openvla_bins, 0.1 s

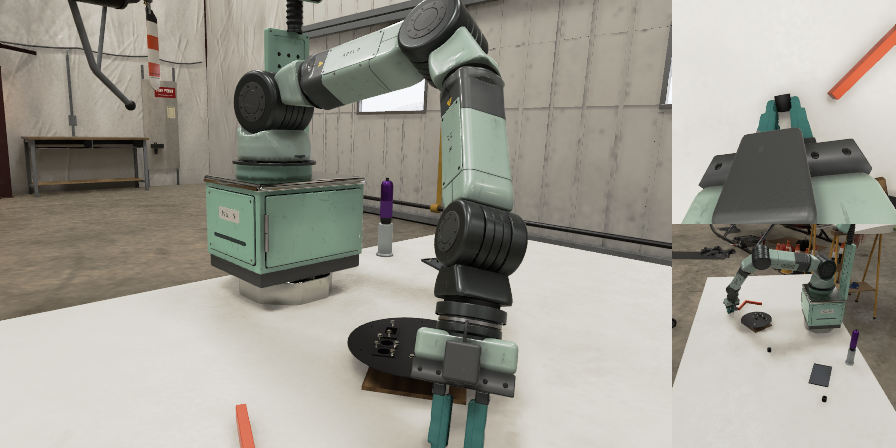R 111 230 463, -18 96 -22, -93 -9 35, 21. Camera 1091, 2 -98 -19

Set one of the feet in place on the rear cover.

129 124 129 131 128 126 0
